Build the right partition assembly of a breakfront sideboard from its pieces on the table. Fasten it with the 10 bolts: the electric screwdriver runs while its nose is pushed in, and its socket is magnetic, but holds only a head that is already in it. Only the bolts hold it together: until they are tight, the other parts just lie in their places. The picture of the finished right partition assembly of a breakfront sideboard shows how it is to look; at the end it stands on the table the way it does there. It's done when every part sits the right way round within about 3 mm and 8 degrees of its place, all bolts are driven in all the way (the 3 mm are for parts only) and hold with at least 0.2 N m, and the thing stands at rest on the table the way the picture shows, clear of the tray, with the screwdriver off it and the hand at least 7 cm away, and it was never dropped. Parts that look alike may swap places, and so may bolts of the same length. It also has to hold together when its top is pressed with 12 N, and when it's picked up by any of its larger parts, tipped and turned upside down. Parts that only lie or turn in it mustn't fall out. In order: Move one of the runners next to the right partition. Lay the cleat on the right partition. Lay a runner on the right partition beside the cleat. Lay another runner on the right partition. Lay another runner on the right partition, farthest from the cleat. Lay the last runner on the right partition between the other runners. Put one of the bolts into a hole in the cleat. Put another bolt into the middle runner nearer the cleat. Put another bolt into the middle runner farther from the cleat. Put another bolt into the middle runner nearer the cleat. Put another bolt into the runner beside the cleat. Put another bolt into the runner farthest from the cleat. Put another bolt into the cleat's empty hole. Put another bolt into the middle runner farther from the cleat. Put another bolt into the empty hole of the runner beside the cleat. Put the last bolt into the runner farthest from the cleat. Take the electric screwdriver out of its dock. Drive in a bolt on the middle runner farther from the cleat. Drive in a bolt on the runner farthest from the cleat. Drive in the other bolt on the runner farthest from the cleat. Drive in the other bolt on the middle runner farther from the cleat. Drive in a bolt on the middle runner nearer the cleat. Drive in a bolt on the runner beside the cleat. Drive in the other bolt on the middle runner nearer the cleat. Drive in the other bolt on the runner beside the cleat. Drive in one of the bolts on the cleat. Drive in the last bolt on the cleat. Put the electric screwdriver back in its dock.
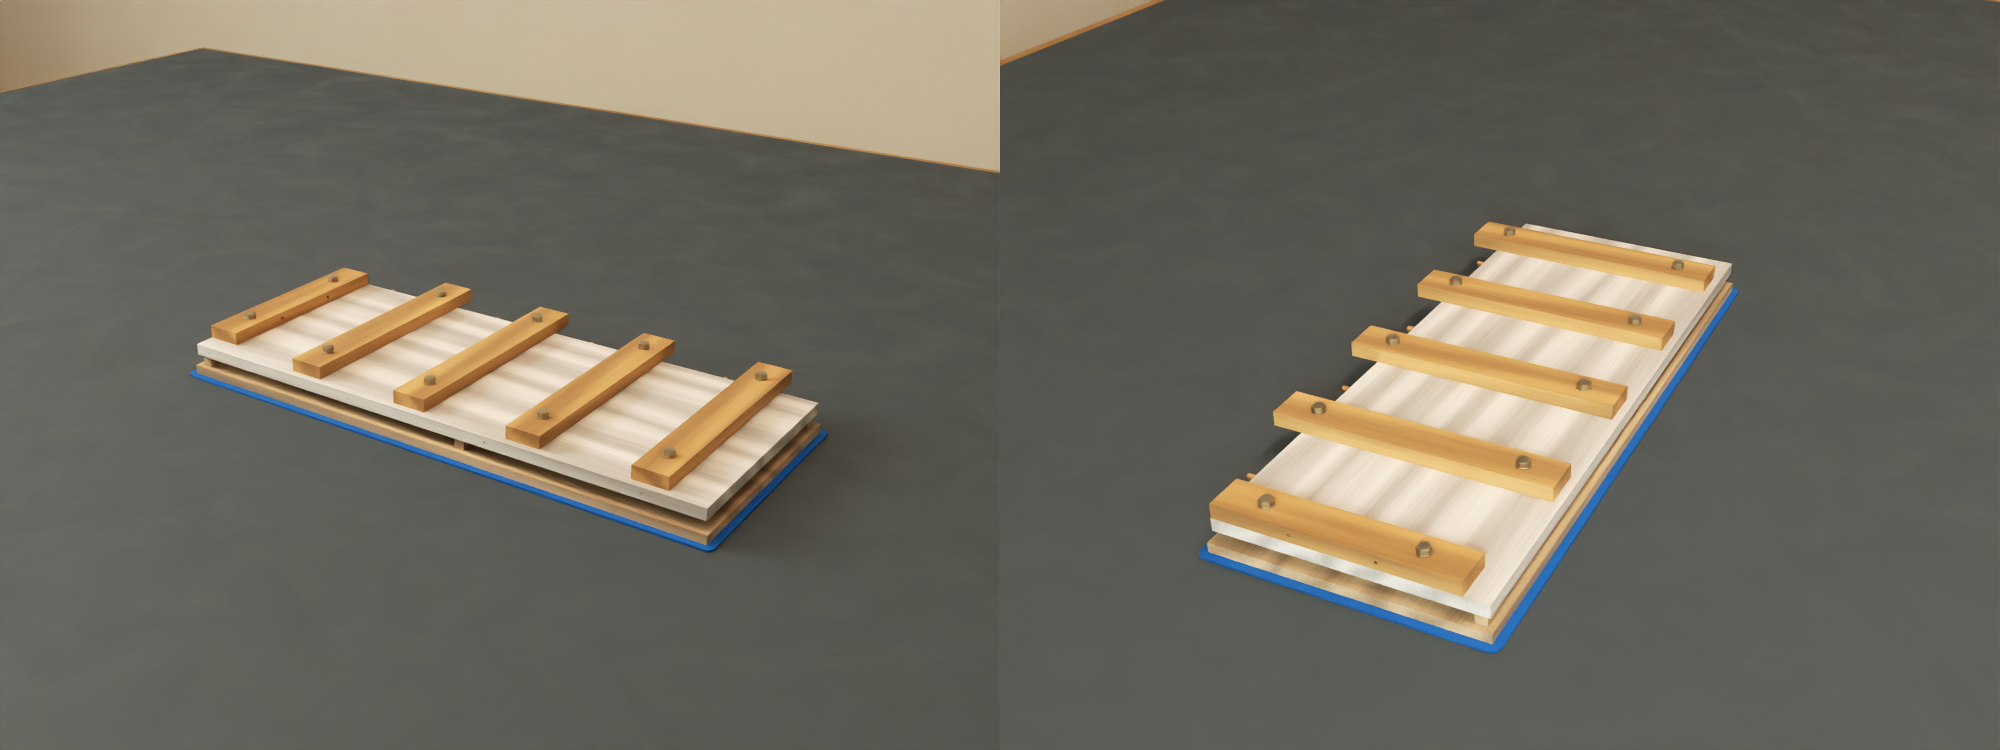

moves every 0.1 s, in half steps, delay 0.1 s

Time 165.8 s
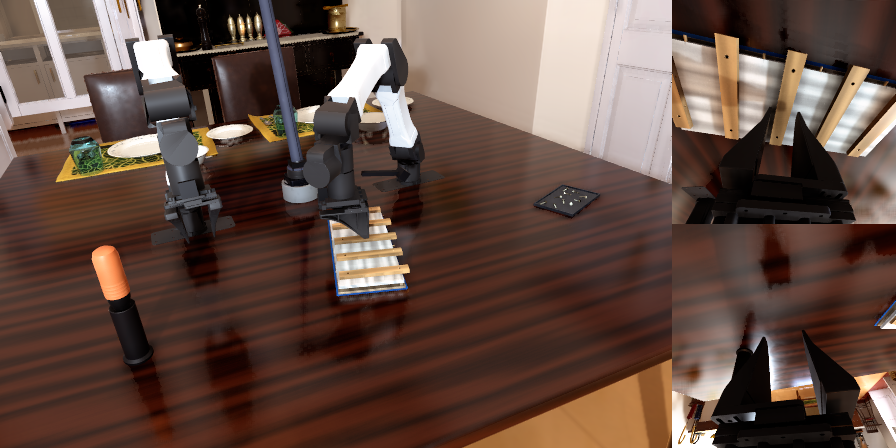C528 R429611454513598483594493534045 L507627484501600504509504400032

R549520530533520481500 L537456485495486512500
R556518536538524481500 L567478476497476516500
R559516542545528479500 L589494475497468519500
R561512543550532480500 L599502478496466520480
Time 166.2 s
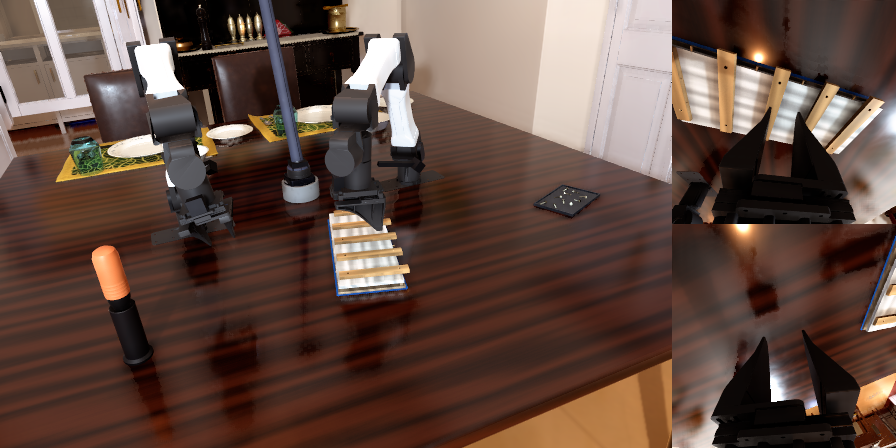C528 R439615461525597504596475515045 L518624480493600503523504403032

R561508540553534483500 L602502484493464520500
R562502536553534485500 L604504488491464522500
R560496532554534487500 L604502493490466520500
R558494528555534490500 L606502498488466519500
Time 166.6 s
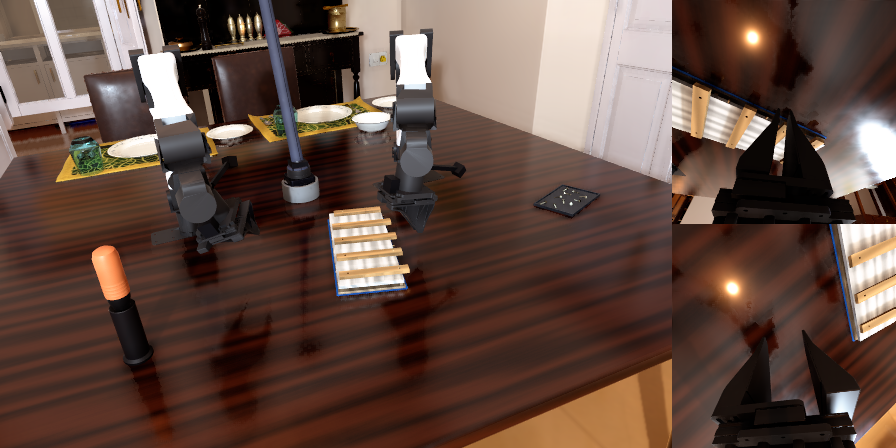C528 R450617469539587530592466481045 L539626477480598496546506412012

R555492522555534492500 L606500503487466518500
R551488518555534495500 L607500509485466516500
R548486513554534497500 L604498515485466516500
R544488507552532498500 L603496519484466515500
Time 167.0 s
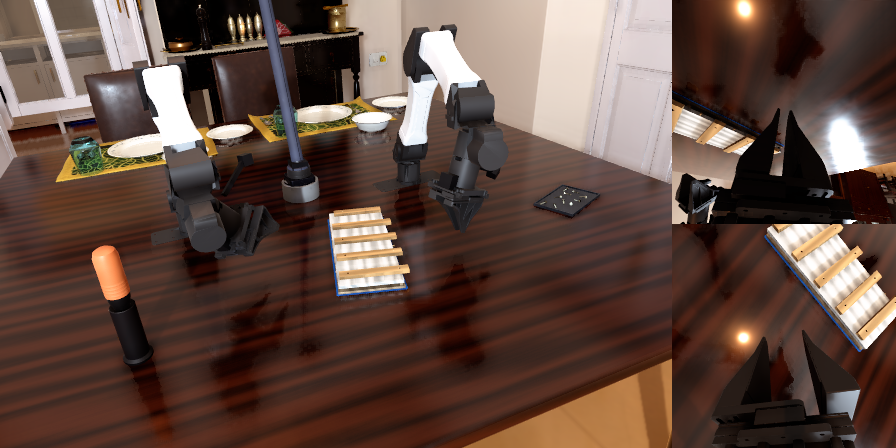C528 R459615472551571548583475450045 L560628479473595483566506425012

R541490502549528498500 L605496526482466514500
R534490501544524502500 L604494530481466513500
R528492498538520502500 L603494538479466511500
R525492496531516501500 L600494543479468508500
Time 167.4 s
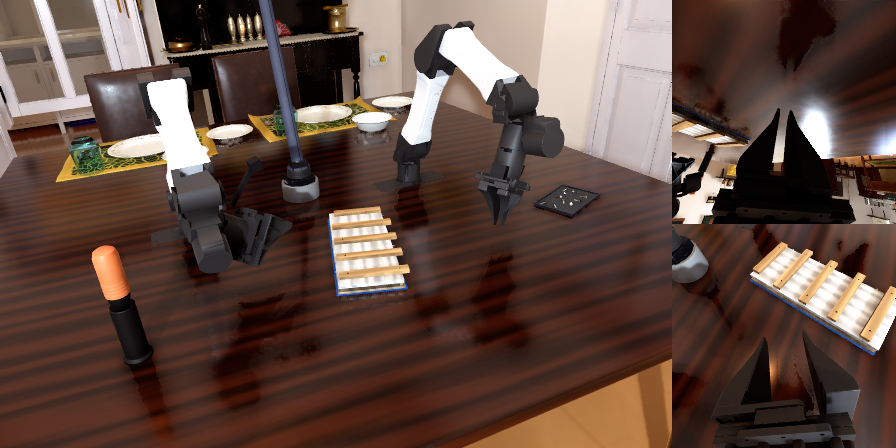C528 R465613473560556557572492431045 L581628485471590467582505443012

R521496494526512501500 L597494551479468508500
R515496495520510502500 L593492555478468507500
L589492562479468506500
R507498498 L585490567479468503500
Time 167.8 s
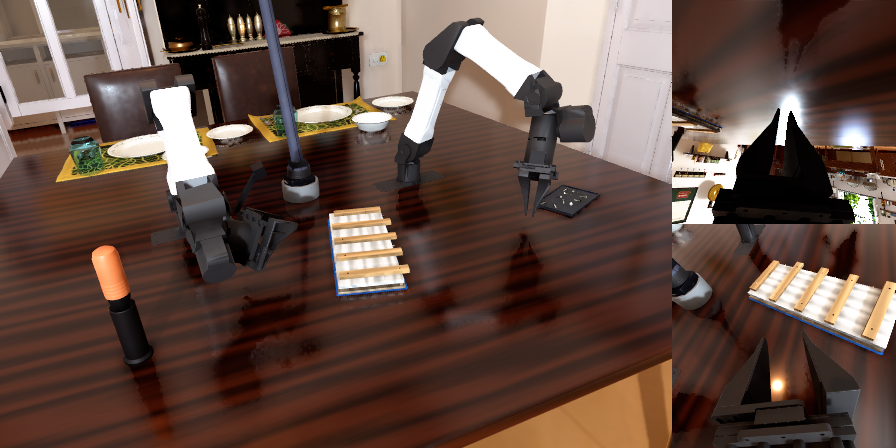C528 R468613472564550559568501426045 L599629496476584451592505462012

L579488567477468501500
L571488568479470500500
L561488564482476500500
L551492561483478498500
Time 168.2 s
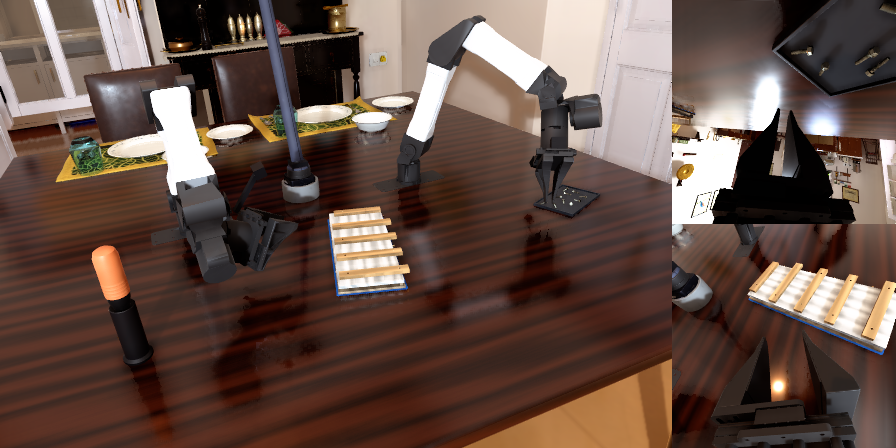C528 R468613472564550559568501426045 L614628509486577437598503482012

L537508549487482499500
L524528537492488501500
L514532520494494500500
L506534508
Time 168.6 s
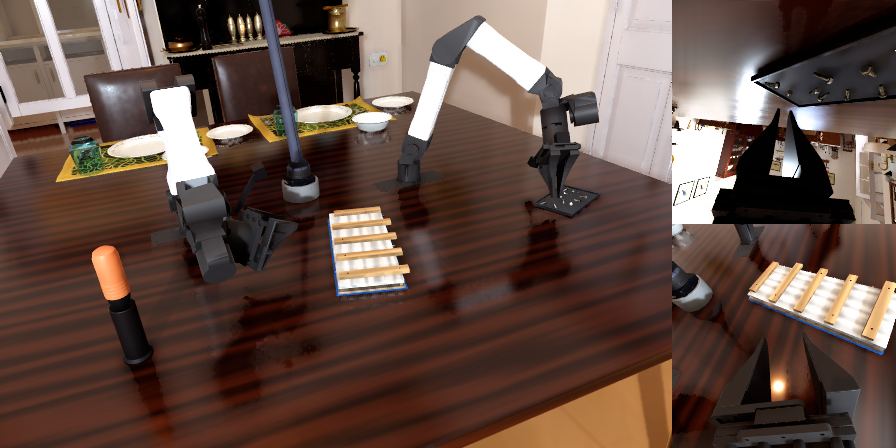C528 R468613472564550559568501427045 L620631517493573432600502492012

L499530504
L497522503499500504500
hold
hold
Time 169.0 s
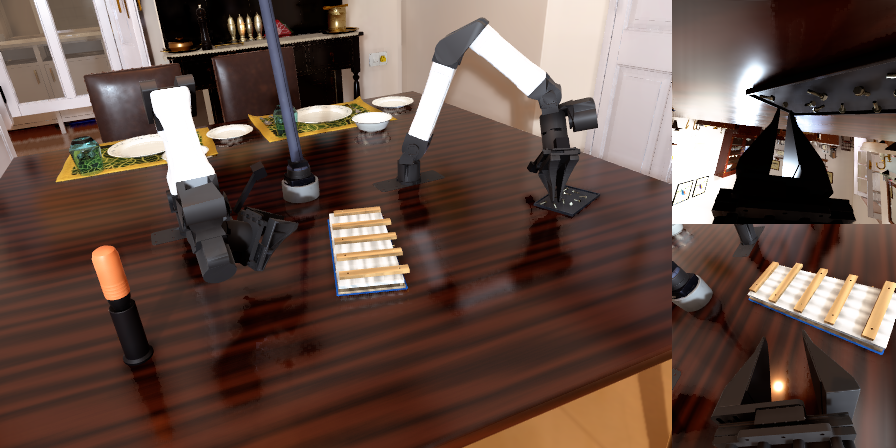C528 R468613472564550559568501427045 L620634517493573432600502492012

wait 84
R501498499499498499500 L500508500
R496498499486492498500 L500512503500502500500
R487500502474488499500 L502514504
R479502503469486499500 L502518504501502501500
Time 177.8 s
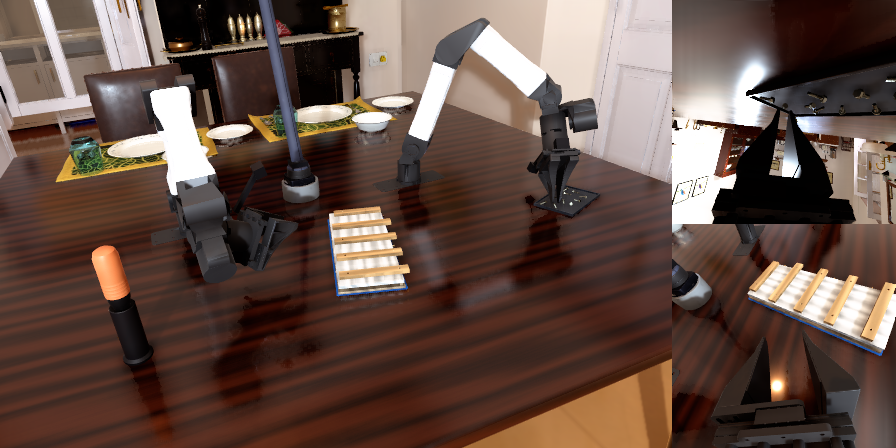C528 R467613472562552559570498428045 L620634517493573432600502491012

R472502505463482499500 L499520504
R465506504457476500500 L500518506503502503500
R459508498452472500500 L500514506
R456510493446470501500
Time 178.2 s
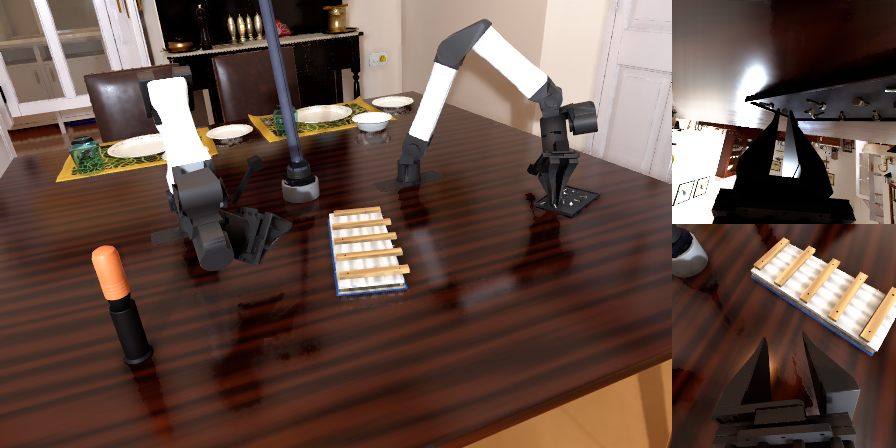C528 R462614472555565552579481441045 L620636518491574433599503490011

R452510487444468504500
R448510483442466505500
R446508476444466506500
R444504472444466509500
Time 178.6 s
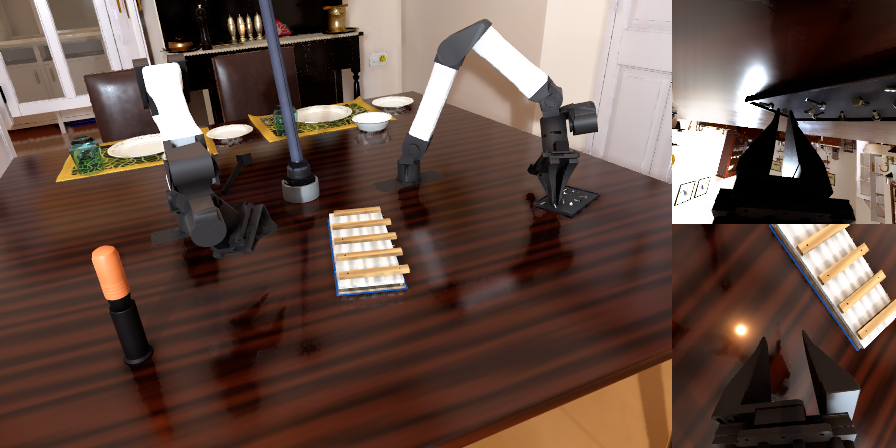C528 R453616470543583537589467470045 L620636518491574433599503490011

R441500467444464512500
R441496464447466515500
R438492461450468517500
R439486460450468520500
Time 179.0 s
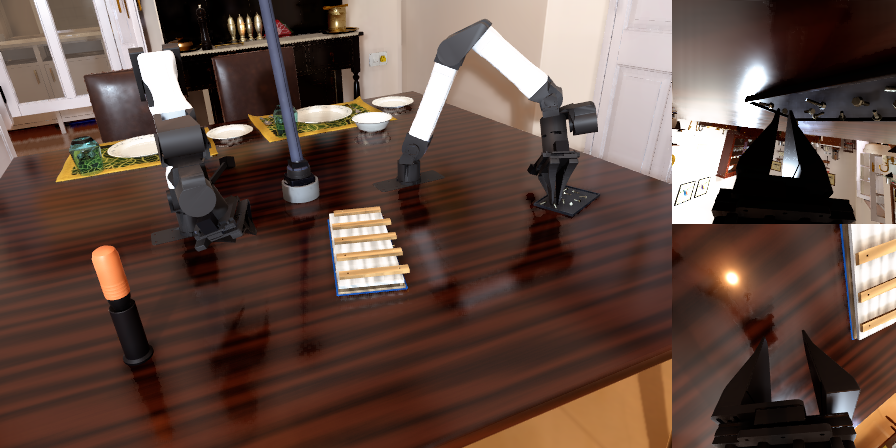C528 R443616463530595513595470503045 L620636518491574433599503490011

R441482461453470520500
R447480464459476520500
R453480469466480518500
R459480474471484517500
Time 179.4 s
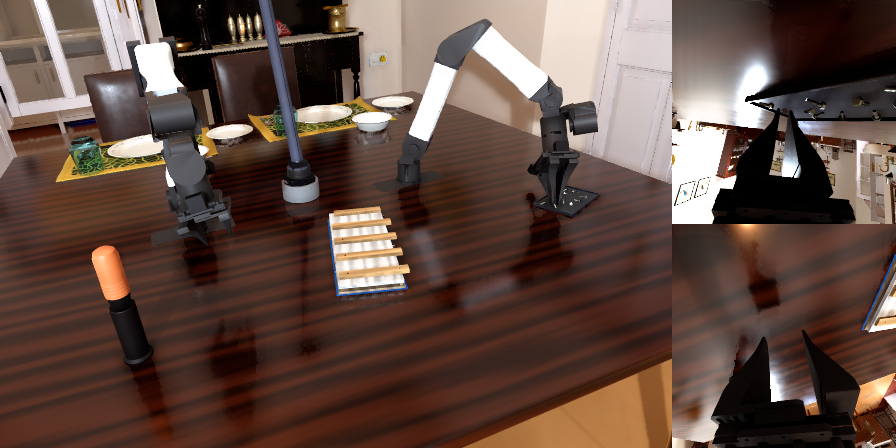C528 R432613456516598490595487528045 L620636518491574433599503490011

R465482480477486514500
R472484483482490511500
R479488487486494507500
hold
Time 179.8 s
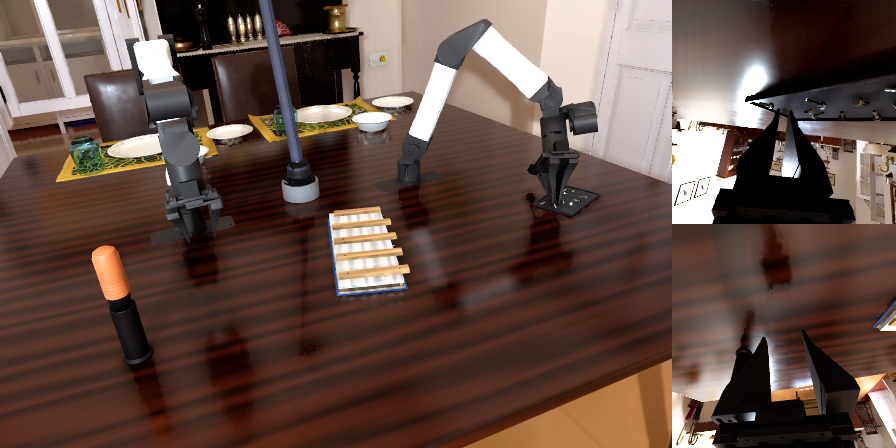C528 R427610453509597479593499537045 L620636518491574433599503490011

hold
hold
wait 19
R496500499499500501500 L500514506501500501488
R503510508507504498500
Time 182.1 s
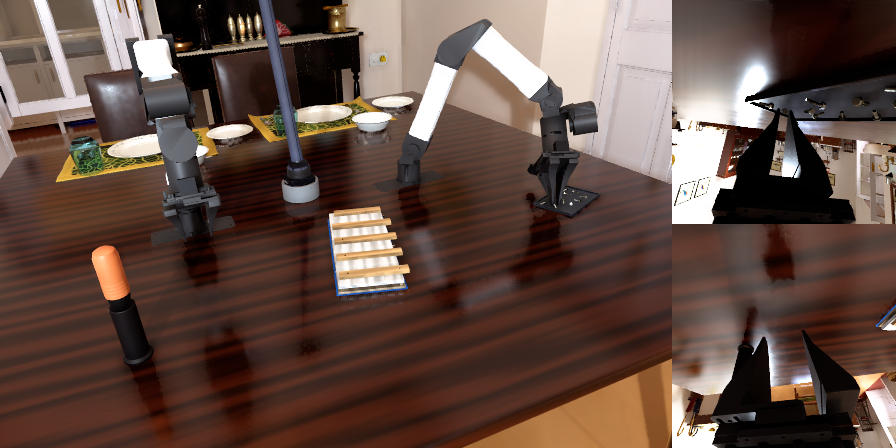C528 R426609453509597477593500538045 L620635518492573433600502490006

R514518518517510493500
R530522524525514487500
R541520526529514483500
R549518530533520481500
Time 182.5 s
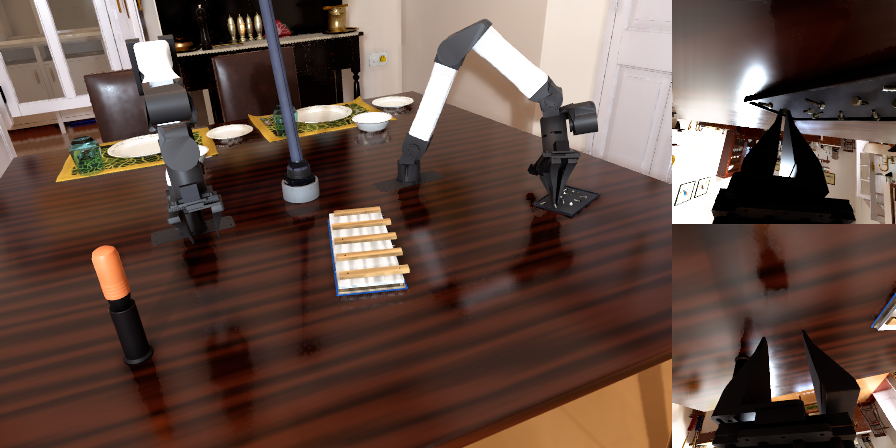C528 R431613456516598489595488530045 L620635518492573433600502490006

R555516535538524481500
R562516539544528480500
R563512540550532480500
R562506539551534481500
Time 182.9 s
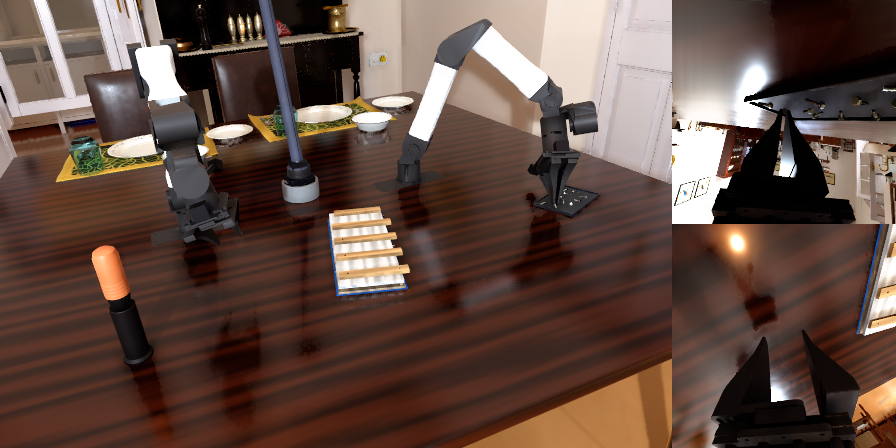C528 R442616464528595512595471506045 L620635518492573433600502490006

R562502536554534484500
R560498532554534487500
R557494526555534490500
R555490522556536494500
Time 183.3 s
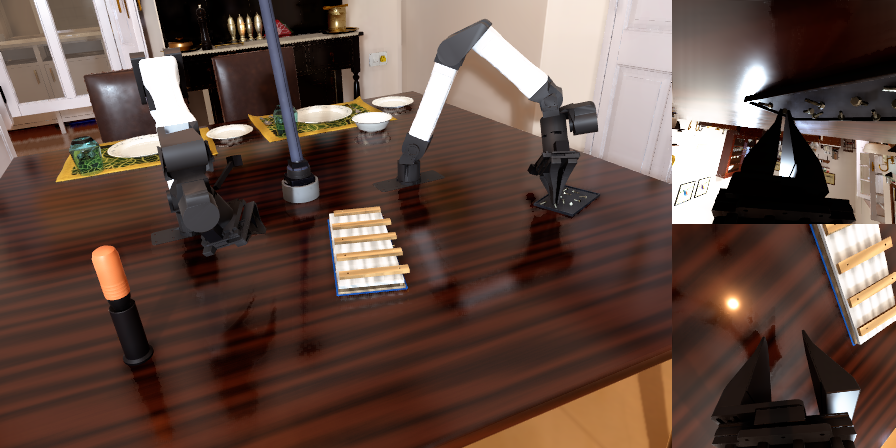C528 R453616470543583536590466472045 L620635518492573433600502490006

R552488517556534496500
R547488510554532497500
R543488506552530498500
R538488502548528500500
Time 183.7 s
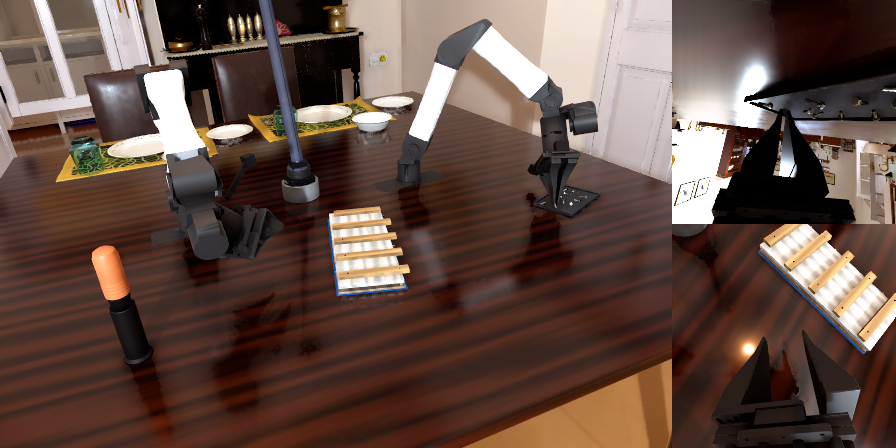C528 R461615473554566552579480443045 L620635518492573433600502490006

R535490499541524502500
R530492497536520502500
R524494494531516501500
R518494495526512501500
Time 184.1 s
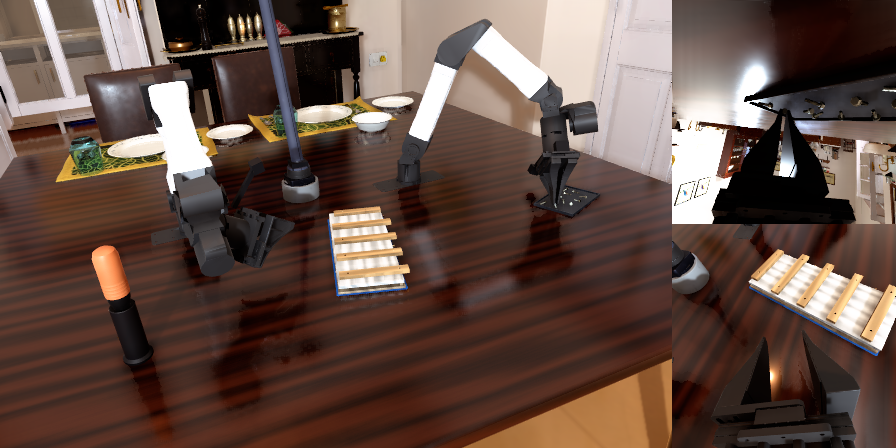C528 R466613472562553558570496429045 L620635518492573433600502490006

R515496495520510502500
hold
R507498498
hold
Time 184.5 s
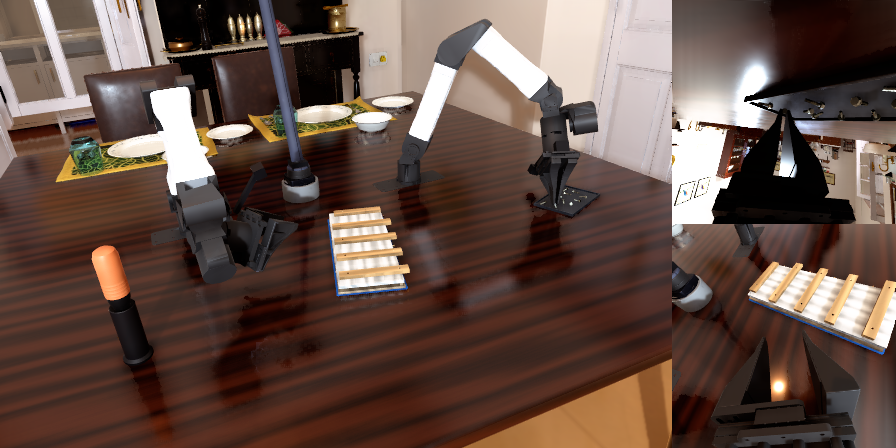C528 R468613472564549559568501426045 L620635518492573433600502490006

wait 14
R501498499496498499500 L500496500500502500500
R497498500484492497500 L499468492497504497500
R487500502473486497500 L496450489499500499500
R477502501467484498500 L489442488501496501500
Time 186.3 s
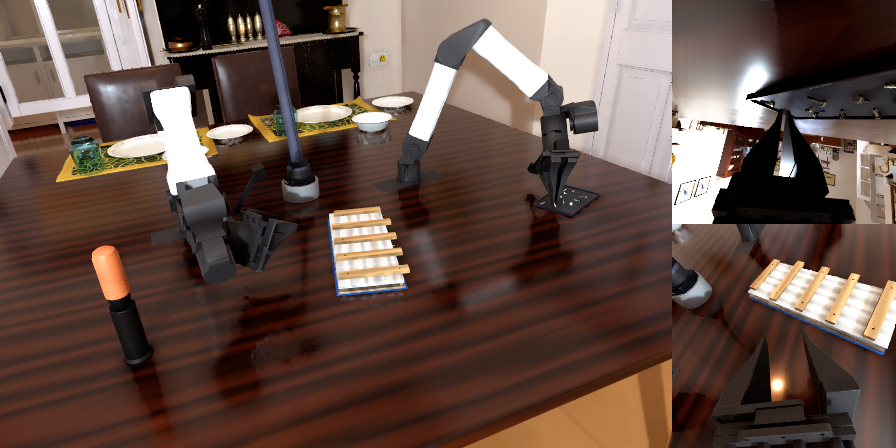C528 R467614472561553559570497429045 L619633517490574433599504490006

R473502500462482498500 L466452481505492512500
R467504501454476497500 L436472473510490525500
R460506497450472499500 L413488469513486533500
R453510493445470502500 L400494468517482539500
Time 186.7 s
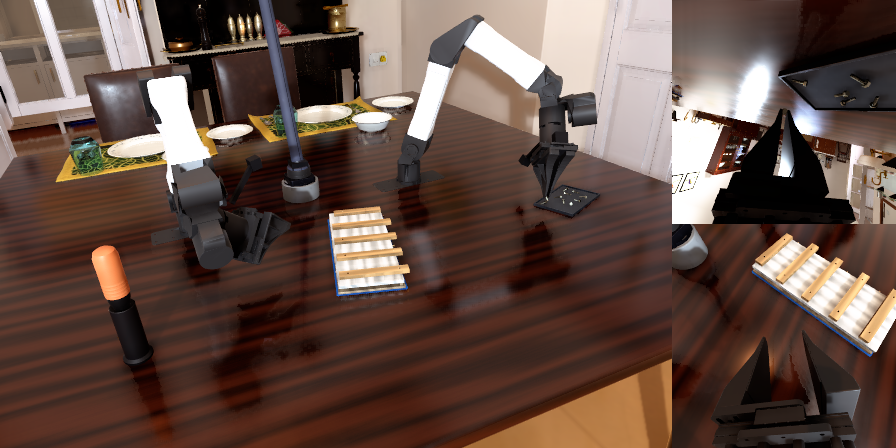C528 R461615472554567551580478444045 L608628512483575436598520497006

R450510488444468504500 L389496474521482543500
R448510483442466505500 L385496479525480544500
R446508476442464508500 L383494482528480544500
R444504472444464509500 L384492486531480541500
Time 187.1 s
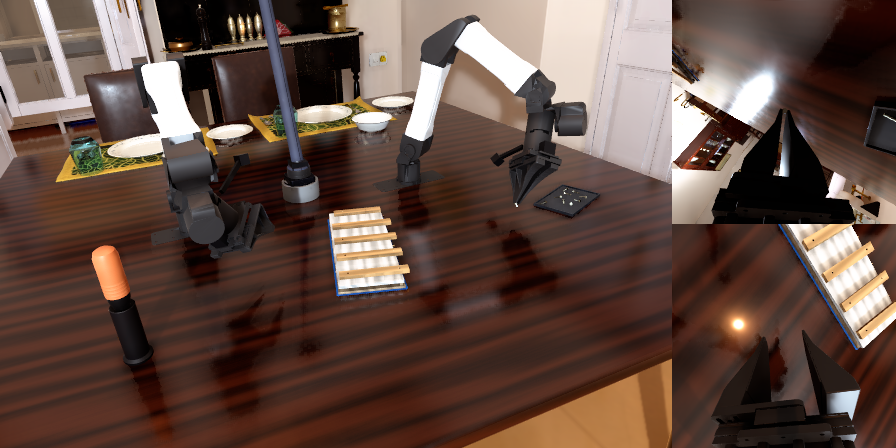C528 R452617469541585534591466475045 L587628506468576444587547514006

R441500467446466513500 L386490490532480539500
R438496464446466516500 L388488497536478537500
R438490461447468517500 L388486503540478536500
R439484460450468517500 L387486507543478533500
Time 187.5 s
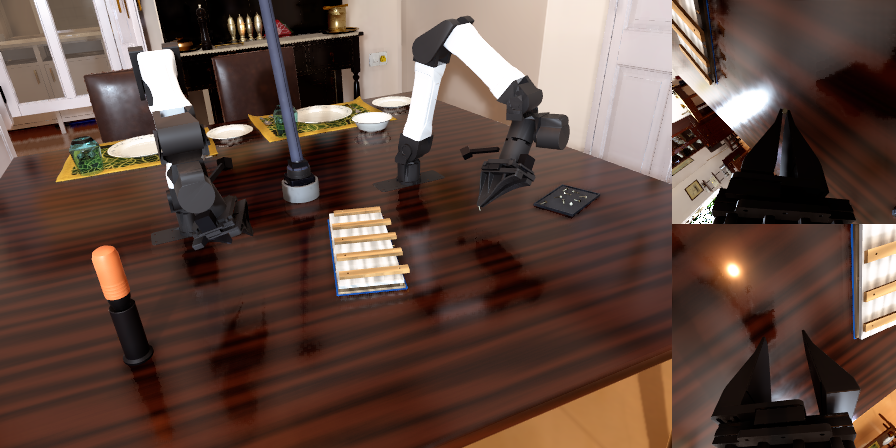C528 R441616463527596510596472508045 L565626504455577456568562539006

R444482461456472520500 L389486511546478530500
R447480464460476521500 L390484515550476528500
R454480467466480518500 L394484521553476525500
R460480473471484515500 L397486526554476521500
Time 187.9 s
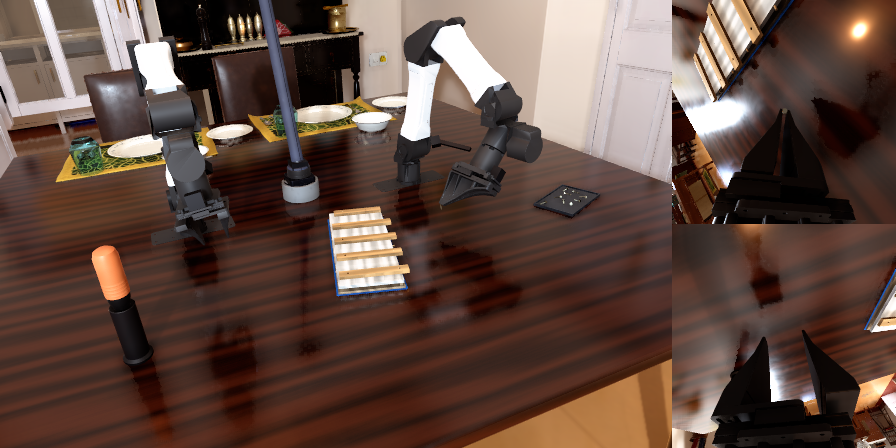C528 R431612456515598488595489530045 L544623506444578473547557567006

R466482478477488514500 L400488529555476516500
R472484483481490513500 L406490531556476515500
R481490488488494508500 L413492535556476509500
R488494492 L420494539554478505500
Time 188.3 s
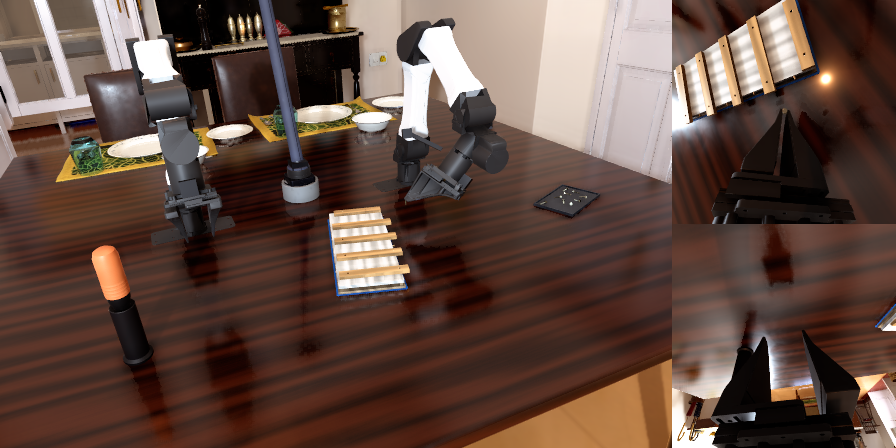C528 R426610453509597478593500537045 L526622511438578492529532590006

L430496537550482501500
L443498535544484499500
L455508530538486496500
L465522525531488495500
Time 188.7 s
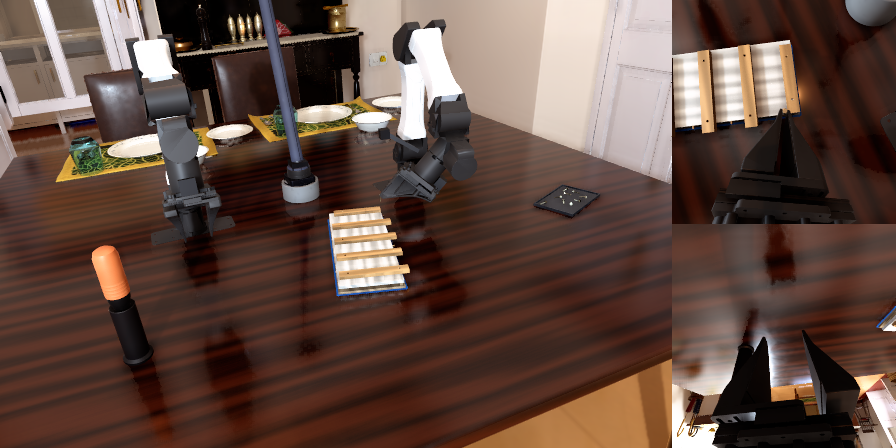C528 R426610453509597478593500538045 L514622516437577507517505598006

L477530517522492496500
L488534511
L496528507
hold
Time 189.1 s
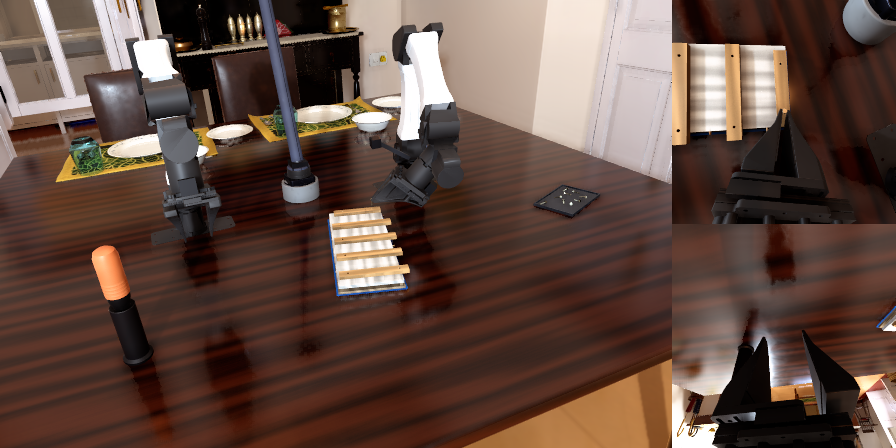C528 R426610453509597478593500538045 L511626518437577512514496599006

hold
hold
hold
L500510503
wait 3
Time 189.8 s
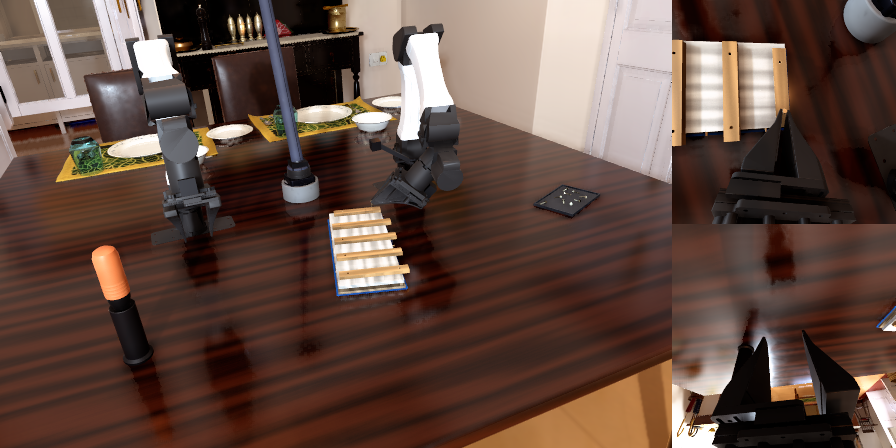C528 R426610453509597478593500538045 L511626518437577512514496599006

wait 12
R500502503501502499500
R509512514512506495500 L497510500501504499500
R522520520521512489500 L497512500500504500500
R535522523526514486500 L499512499500504500500
R546518527529518483500 L499512499500504500500
R552518532536522481500 L499512499503504500500
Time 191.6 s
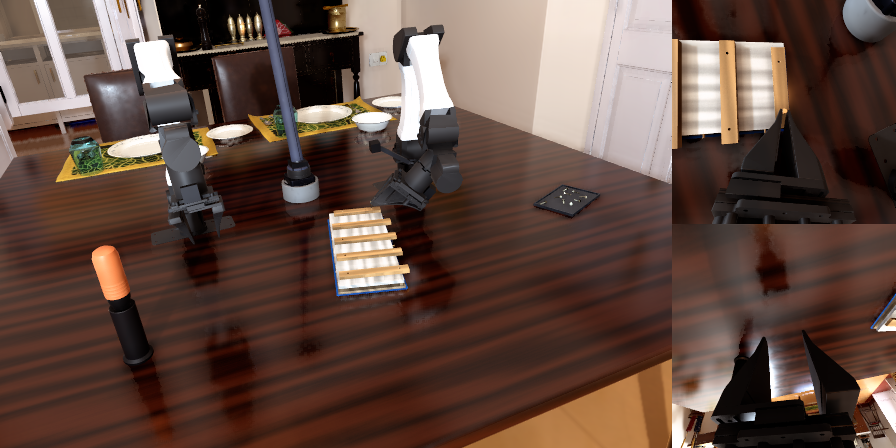C528 R431613456515598489595489530045 L511627518437576514515495599006

R559516536543526479500 L499510499
R563514540548530479500
R563508540551534481500
R562504539551534484500
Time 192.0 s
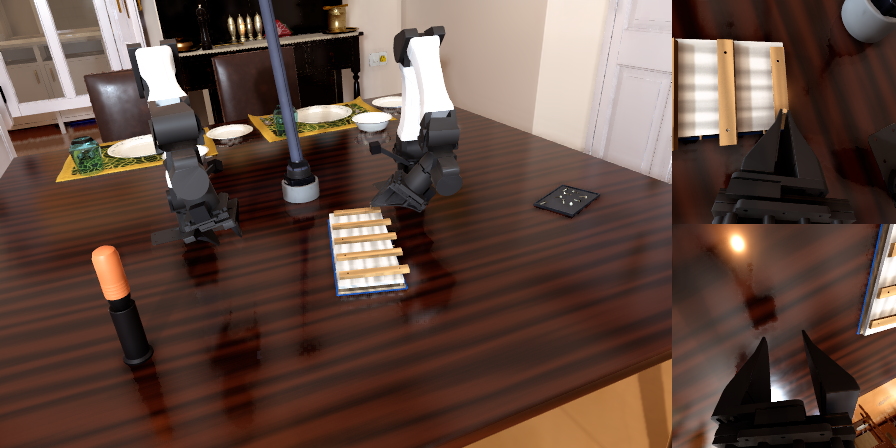C528 R442616464529595513595471506045 L511628518436576515515494599006

R562498533553534485500
R558494528553534488500
R554492524555534492500
R552490519556534494500
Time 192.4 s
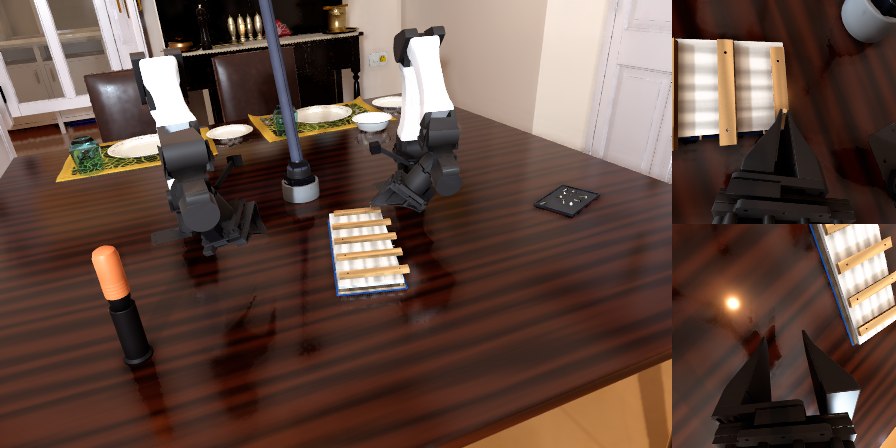C528 R453616470542583536590466472045 L511628518436576515515493599006

R551488515556534496500
R547486507555532498500
R543486503551530500500
R537488498545526500500
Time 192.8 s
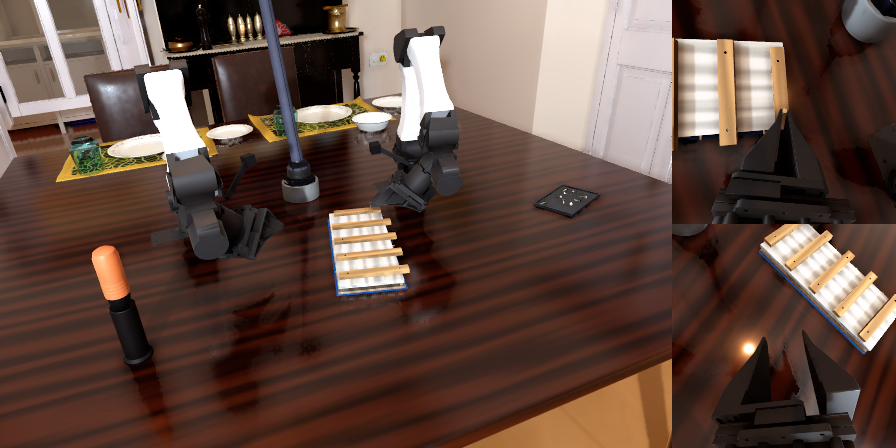C528 R461614473554566553580480443045 L511628518436576515515493599006

R531490498538522502500
R527494497534518501500
R522494496528514501500
R517496496523512501500
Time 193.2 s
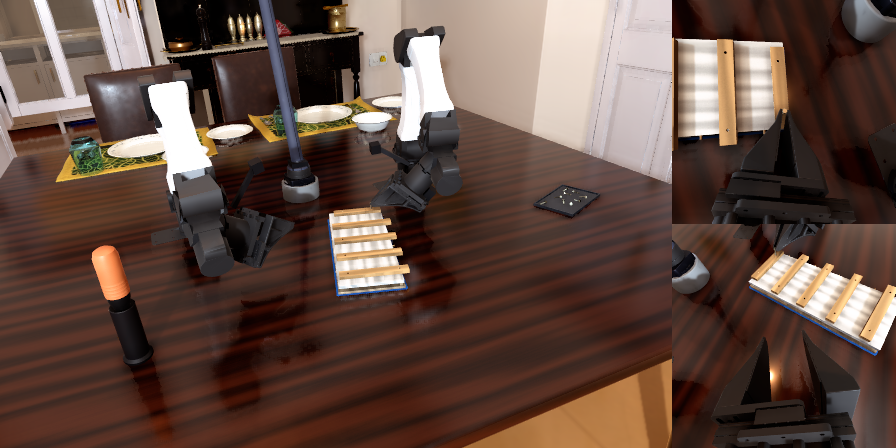C528 R467613472562553558571495429045 L511628518436576515515493599006

R511496496516508500500
hold
hold
hold
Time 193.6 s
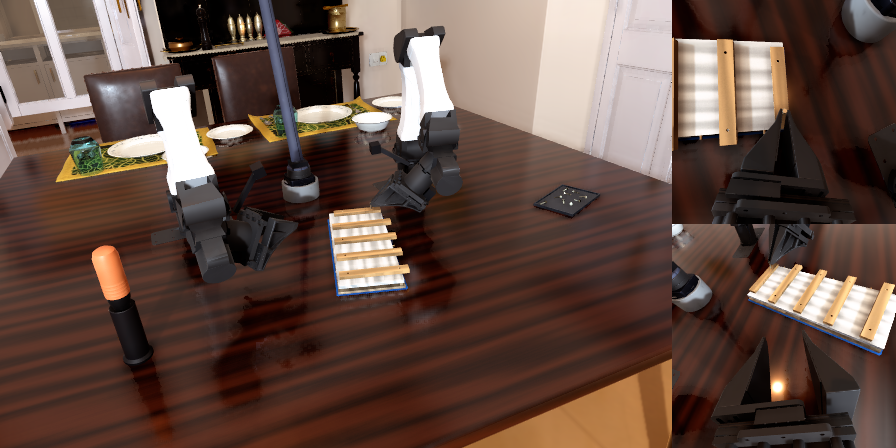C528 R468612472564549559568500426045 L511628518436576515515494599006

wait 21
R503500500504500501500
R499500501494496500500 L503506497496504496500
R493498499480490498500 L505502494491504495500
R483500501470486498500 L505500491490504494500
R477500501464484498500 L506502490488504492500
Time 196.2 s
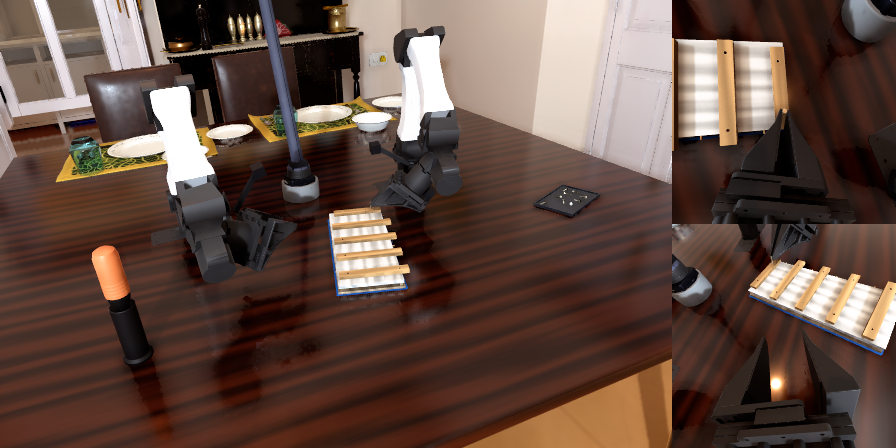C528 R466613472561554558571495430045 L511628518437576514516495599006

R472502502459480498500 L507506493493504493500
R465508501456476498500 L504510496496504496500
R456512498449470500500 L504510496498504496500
R453512493445468502500
